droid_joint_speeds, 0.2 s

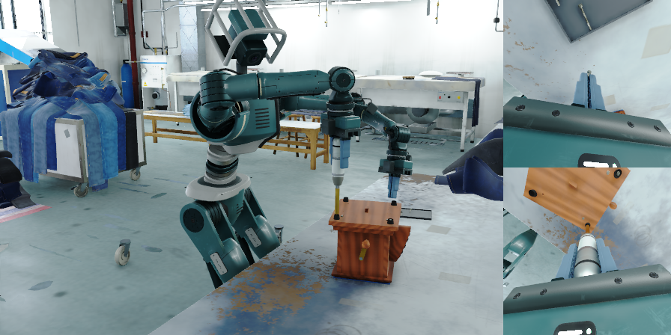R joints 126 59 -118 91 -71 93 -21, 470 -355 315, 1 1 -100, 77 -64 0, 31. L joints 82 37 -98 81 -82 66 98, 521 153 91, -2 -27 -96, 84 -52 13, 2. Torso joints 387. Base. Camera 817 -1626 623, -41 88 -24, 91 42 -2

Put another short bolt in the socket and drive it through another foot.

[-0.01, -0.01, 0.00, 0.00, 0.00, -0.01, 0.00, 1.00, -0.19, -0.02, 0.32, -0.08, 0.32, -0.09, -1.45, 0.96, 0.000, 0.000, 0.000, 0.00]
